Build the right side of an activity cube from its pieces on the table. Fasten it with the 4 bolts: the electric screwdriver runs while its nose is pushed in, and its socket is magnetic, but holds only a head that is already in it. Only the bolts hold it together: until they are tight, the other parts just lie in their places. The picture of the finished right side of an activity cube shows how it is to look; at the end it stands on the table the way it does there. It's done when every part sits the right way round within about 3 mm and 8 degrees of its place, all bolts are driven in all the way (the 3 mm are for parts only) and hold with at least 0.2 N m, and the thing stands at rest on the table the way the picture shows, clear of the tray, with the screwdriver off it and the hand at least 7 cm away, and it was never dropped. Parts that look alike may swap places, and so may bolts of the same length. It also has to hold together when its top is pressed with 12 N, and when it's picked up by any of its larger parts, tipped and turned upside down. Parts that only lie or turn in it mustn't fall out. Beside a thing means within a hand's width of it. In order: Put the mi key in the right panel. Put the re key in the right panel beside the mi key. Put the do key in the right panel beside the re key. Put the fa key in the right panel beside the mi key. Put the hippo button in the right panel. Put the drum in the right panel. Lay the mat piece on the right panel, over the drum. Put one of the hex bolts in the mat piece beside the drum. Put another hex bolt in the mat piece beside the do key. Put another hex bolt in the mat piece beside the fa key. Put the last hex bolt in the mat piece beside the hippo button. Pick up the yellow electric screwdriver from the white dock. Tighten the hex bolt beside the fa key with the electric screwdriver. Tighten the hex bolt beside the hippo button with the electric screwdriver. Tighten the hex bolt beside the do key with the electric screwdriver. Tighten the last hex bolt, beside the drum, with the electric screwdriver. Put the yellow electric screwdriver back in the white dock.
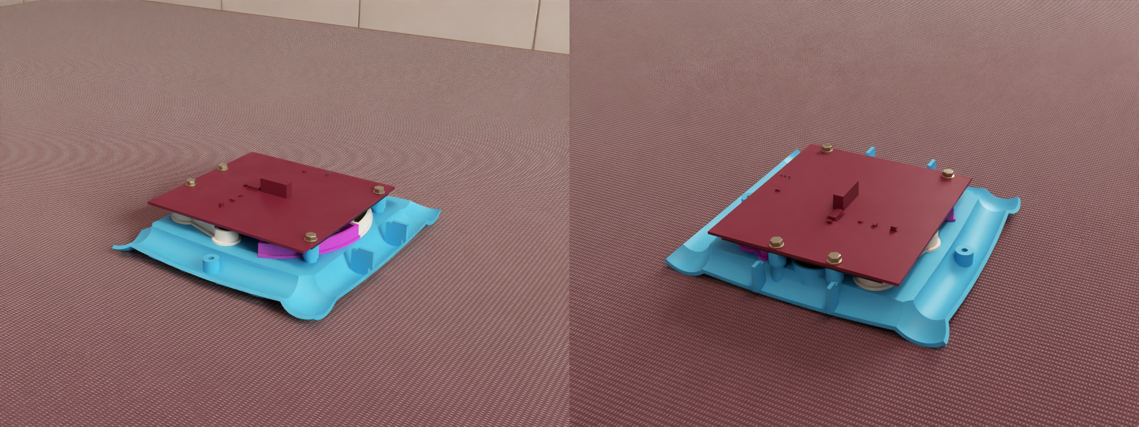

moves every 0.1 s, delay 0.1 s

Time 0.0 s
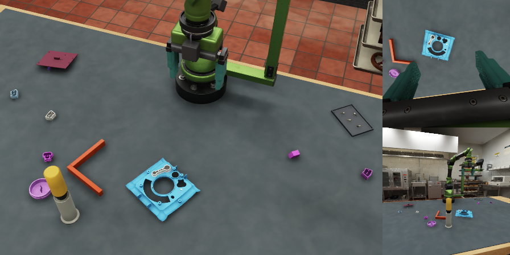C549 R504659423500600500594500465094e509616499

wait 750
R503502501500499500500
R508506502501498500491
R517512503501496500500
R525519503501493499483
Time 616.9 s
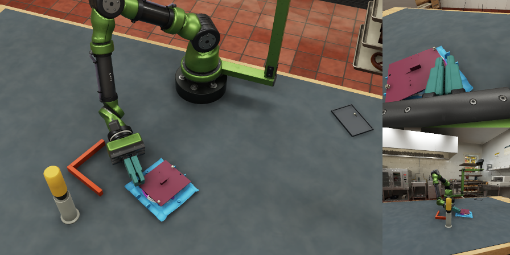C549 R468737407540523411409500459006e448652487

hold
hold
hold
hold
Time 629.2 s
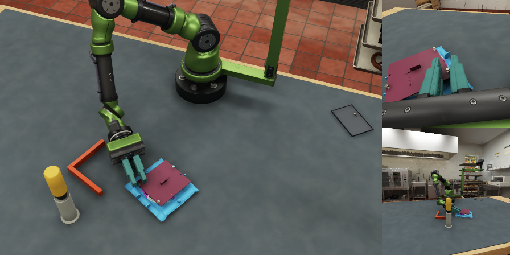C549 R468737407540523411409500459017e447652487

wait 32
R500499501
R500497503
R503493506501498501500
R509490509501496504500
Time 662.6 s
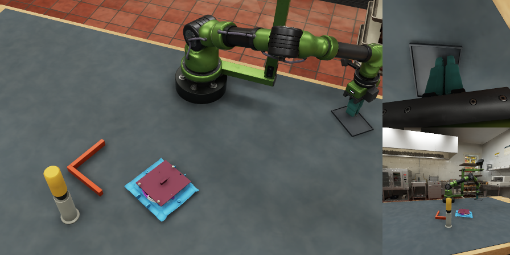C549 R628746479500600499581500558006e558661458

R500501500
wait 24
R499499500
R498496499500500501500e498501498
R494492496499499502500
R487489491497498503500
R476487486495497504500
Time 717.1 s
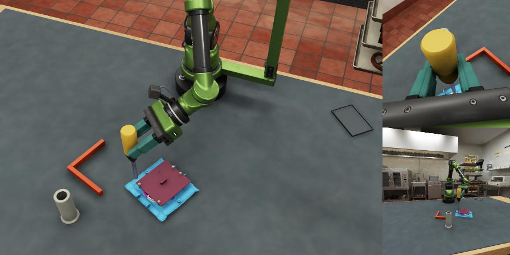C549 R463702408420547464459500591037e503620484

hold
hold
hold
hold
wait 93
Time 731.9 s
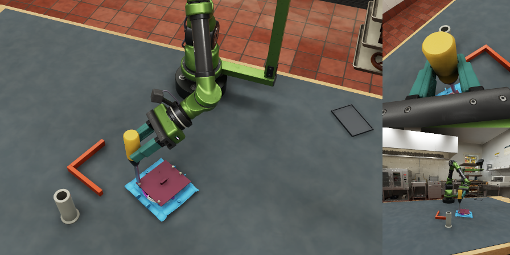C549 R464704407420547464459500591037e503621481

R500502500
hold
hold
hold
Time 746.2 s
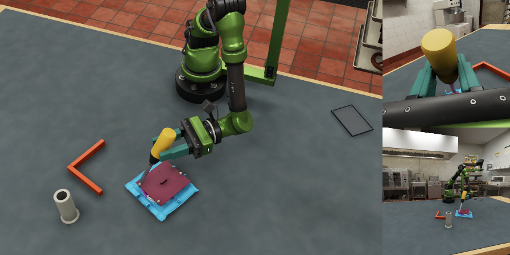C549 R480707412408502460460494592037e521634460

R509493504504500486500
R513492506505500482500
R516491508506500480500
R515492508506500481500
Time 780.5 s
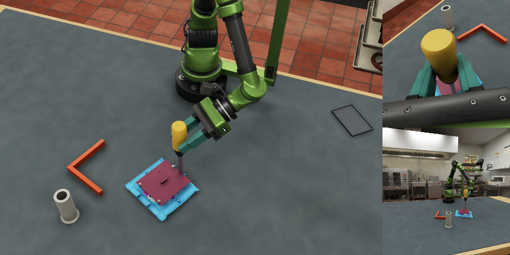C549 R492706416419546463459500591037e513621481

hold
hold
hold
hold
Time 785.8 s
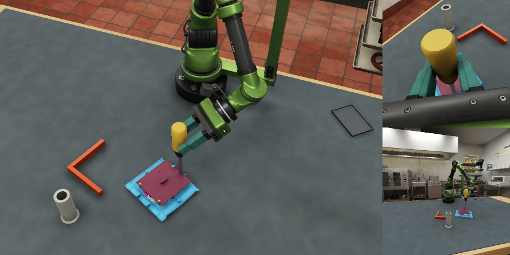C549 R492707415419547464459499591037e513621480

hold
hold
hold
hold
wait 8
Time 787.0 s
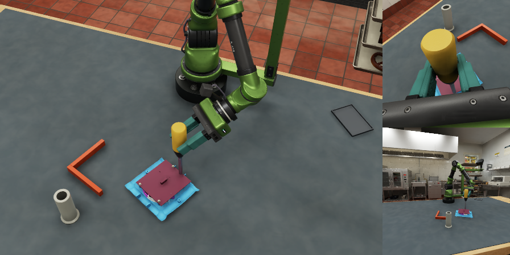C549 R492707415419547464459499591037e513621480

hold
hold
hold
hold
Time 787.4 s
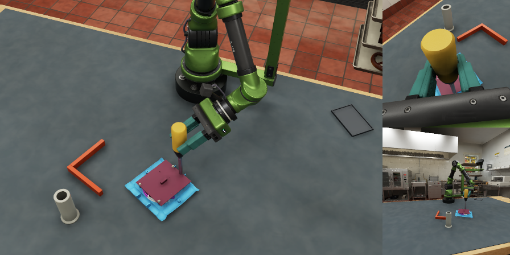C549 R492707415419547464459499591037e513621480

hold
R499500499
hold
hold
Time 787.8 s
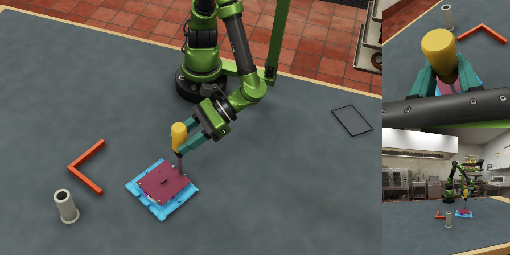C549 R492707415419547464458499591037e513621480

hold
hold
hold
hold
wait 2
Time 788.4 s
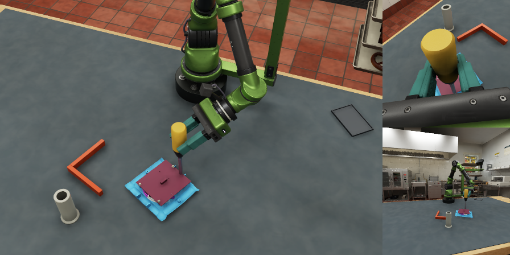C549 R492707415419547464458499591037e513621480

hold
hold
hold
hold
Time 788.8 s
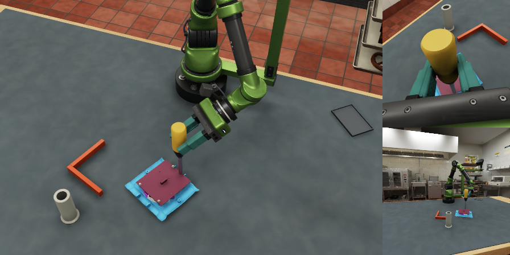C549 R492707415419547464459499591037e513621480

hold
hold
R499501499
R499502499
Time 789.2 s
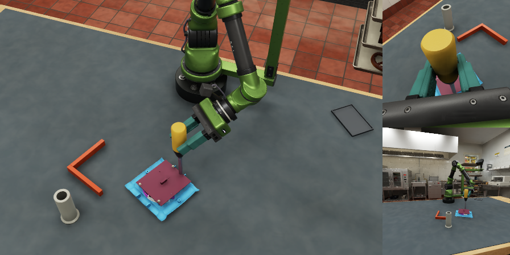C549 R492707415419547464459499591037e513621480

hold
R499502498
hold
R499502499
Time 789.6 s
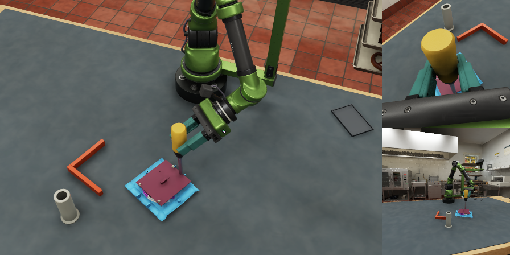C549 R492707415419547464459499591037e513621480

hold
hold
R499502499
hold
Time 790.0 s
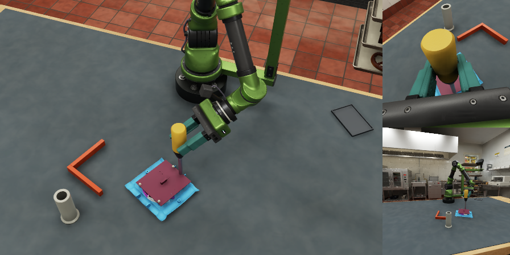C549 R491707415419547464459499591037e513621480

hold
R499502499
hold
hold
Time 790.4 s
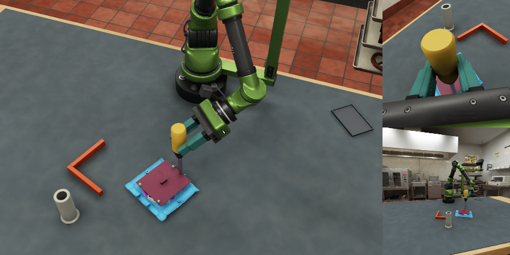C549 R491707415419547464459499591037e513621480

hold
hold
Re505501499
R499502499
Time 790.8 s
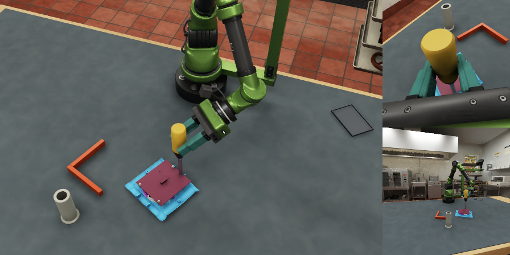C549 R491708415419547464459499591037e513621480

R499503499
R499504499
hold
R499504499
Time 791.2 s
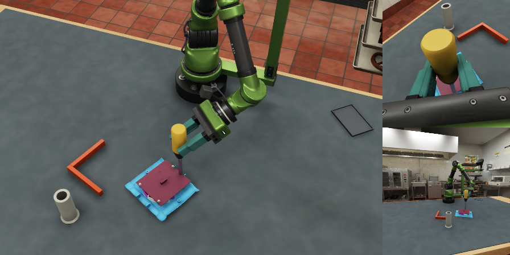C549 R492708415419546464459499591037e514621480

hold
R499504499
hold
R499505499
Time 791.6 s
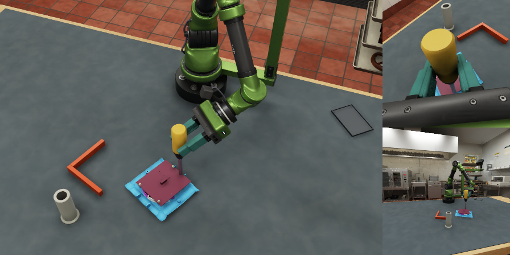C549 R492708415419546464459499591037e514621479

hold
hold
hold
hold
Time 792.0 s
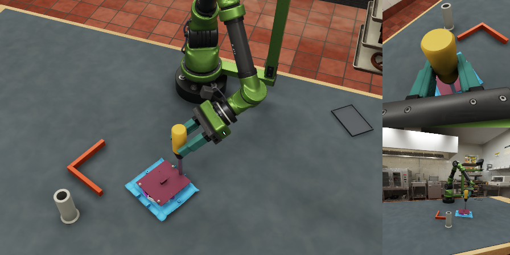C549 R492708415419546464459499591037e515622479

R499505499
hold
hold
hold
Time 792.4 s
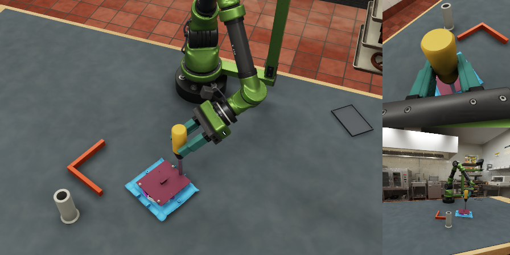C549 R492708415419546464459499591037e515622479

R499505499
hold
hold
hold
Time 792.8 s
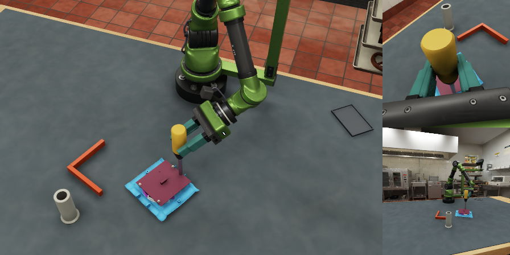C549 R491708415419546464459499591037e515622479

R499506499
hold
R499505499
hold
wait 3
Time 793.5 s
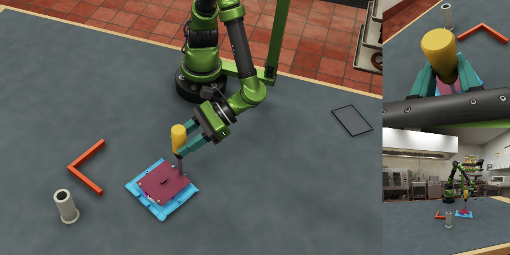C549 R491708415419546464459499591037e515622479

hold
hold
hold
hold
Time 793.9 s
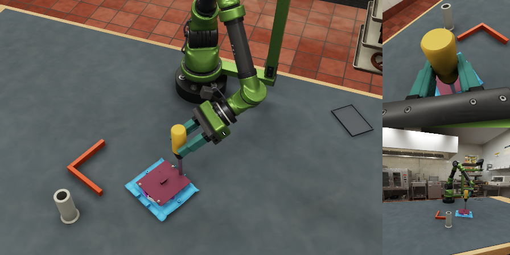C549 R491708415419546464459499591037e515622479

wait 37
R500504499
R500502498
R498501494503500497500
R495500489507500494500
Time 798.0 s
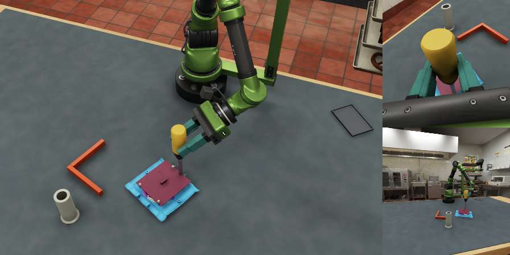C549 R491708415419546464459499591037e515622479

R492503485511500491500
R490505482513499489500
R490507481514499489500
R490508482514500489500
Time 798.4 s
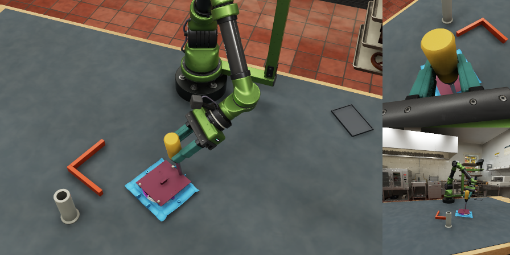C549 R488709409425560474458487590037e511622478

R491506485512500491500
R493503488509500492500
R496498492505500495500
R499493496502500498500
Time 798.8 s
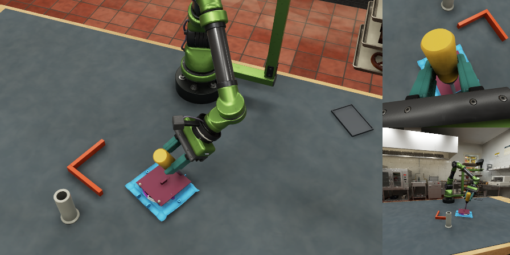C549 R484711403434574487456476586037e507625473

R498493499499500501500
R497494498496500503500
R494494495492500505500
R492491493488500508500
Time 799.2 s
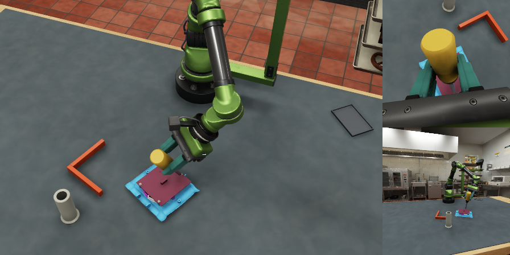C549 R483709402434574486456476587037e507624473

R489489491484500510500
R488487489481500511500
R489489489483500511500
R491491491486500509500
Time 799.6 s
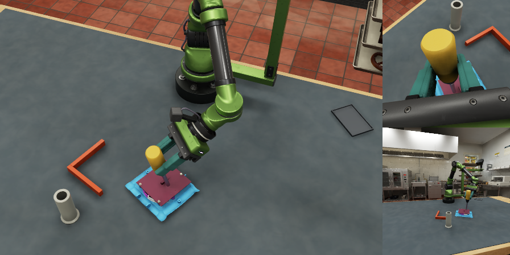C549 R479705398425559471458491590037e509623475

R493495495490500506500
R496497498494500504500
R498499499497501502500
hold
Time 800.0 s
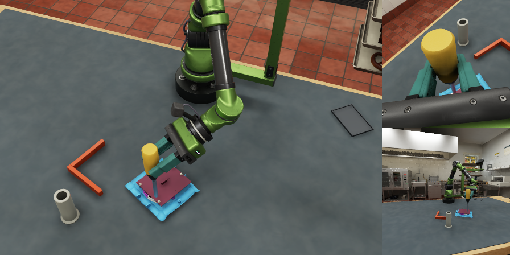C549 R476703395420546463458501591037e510624473

hold
hold
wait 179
R501500499500500501500
R503501498
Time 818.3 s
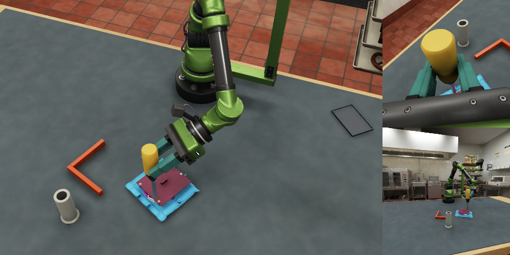C549 R476703395419546463459502591037e510624473

R505502497
R505504497501500500500
R504505498
R503504498
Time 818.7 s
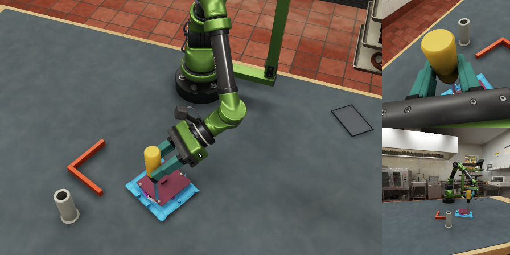C549 R477704394419546463459501591037e511625471

R502503499
R500502500
hold
hold
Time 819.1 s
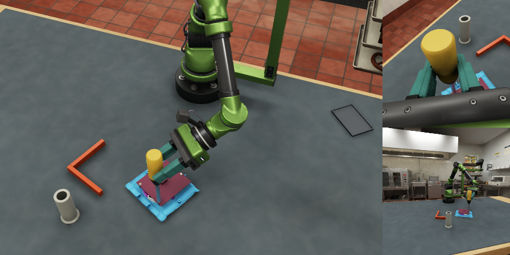C549 R478705393419546463459501591037e511626470

hold
hold
hold
hold
hold
hold
hold
hold
hold
hold
hold
hold
hold
R501500500
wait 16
R501500500
R501502500
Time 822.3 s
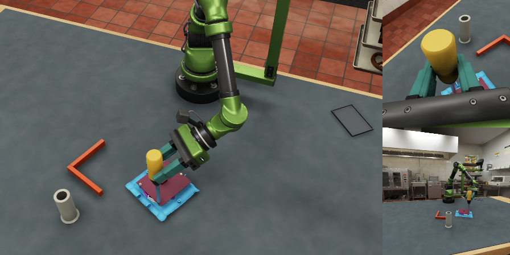C549 R478706393419546463459500591037e511626470

hold
hold
hold
hold
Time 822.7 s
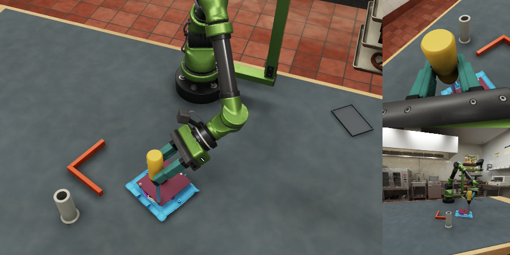C549 R478706393419545464459500591037e511626469

hold
hold
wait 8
R500502500500499500500
hold
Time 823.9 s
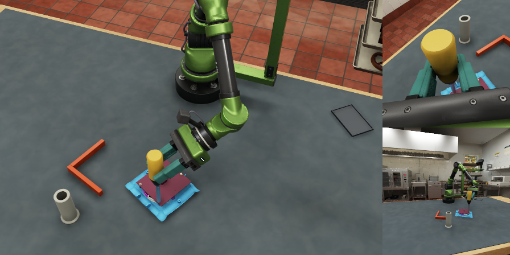C549 R478706393419545464459500591037e511626469

R500501500500500500500
hold
hold
R499503500
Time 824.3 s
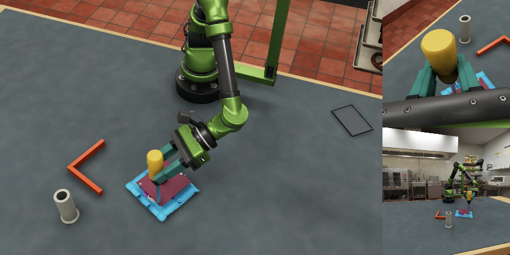C549 R478706393419545463459500591037e511626469

R499504500
hold
R500503500
R500504500
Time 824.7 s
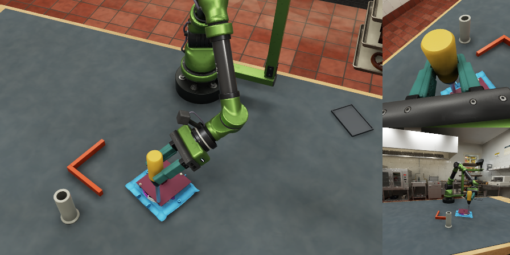C549 R478707393419545463459500591037e511627469

hold
R500503500
hold
R500503500
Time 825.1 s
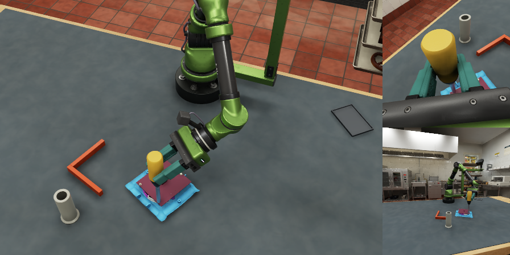C549 R478707393419545463459500591037e511627469

R500504500
hold
hold
hold
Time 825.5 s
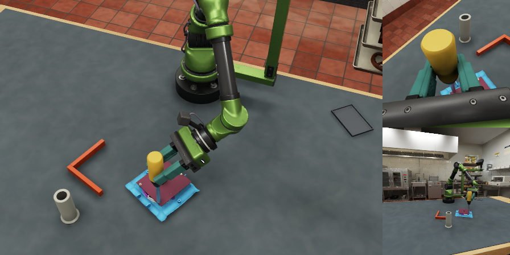C549 R478707393419545463459500591037e511627468

hold
hold
hold
Re508500501
